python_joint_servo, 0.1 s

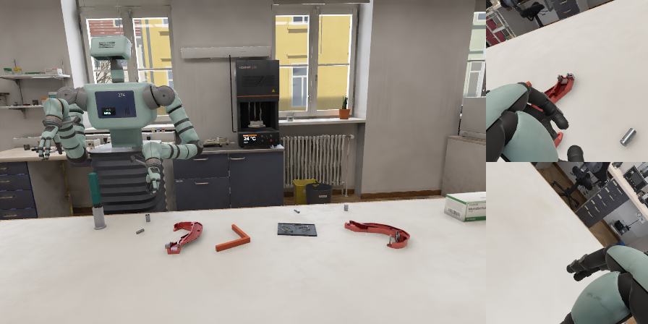R joints 24 -8 -7 126 44 -146 65, 423 -133 320, 0 0 -100, 100 0 0, 81, tips 13 -10 103, 18 89 104, 3 89 105. L joints 5 29 -27 115 23 -91 108, 417 219 137, 19 -25 -95, -79 -61 0, 12, tips 14 -21 90, 15 -55 90, 5 -37 61. Torso joints 373. Base. Camera 1560 548 515, -97 5 -22, 6 100 -3
right.servo_j([0.421, -0.147, -0.126, 2.201, 0.775, -2.550, 1.126])
right.gripper.move(0.081)
right.move_thumb(0.013, -0.010, 0.103)
right.move_index(0.018, 0.089, 0.104)
right.move_middle(0.003, 0.089, 0.105)
left.servo_j([0.079, 0.501, -0.474, 2.004, 0.399, -1.585, 1.880])
left.gripper.move(0.012)
left.move_thumb(0.014, -0.021, 0.090)
left.move_index(0.015, -0.055, 0.090)
left.move_middle(0.005, -0.037, 0.061)
torso.move(0.373)
base.move(0.000, 0.000, 0.000)

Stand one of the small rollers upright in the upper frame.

right.servo_j([0.420, -0.145, -0.127, 2.201, 0.775, -2.548, 1.126])
left.servo_j([0.053, 0.421, -0.511, 1.839, 0.171, -1.422, 2.013])
left.gripper.move(0.000)
left.move_thumb(0.016, -0.038, 0.083)
left.move_index(0.018, -0.038, 0.082)
left.move_middle(0.005, -0.037, 0.058)
